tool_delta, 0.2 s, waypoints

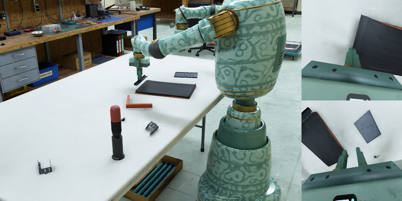R 178 452 1875, 0 100 0, 57 0 82, 27. L -74 589 1765, -1 100 0, 95 1 -32, 0. Base. Camera 648, -1 38 92, 100 2 0

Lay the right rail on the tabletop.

R500500500 L500511512500500500500
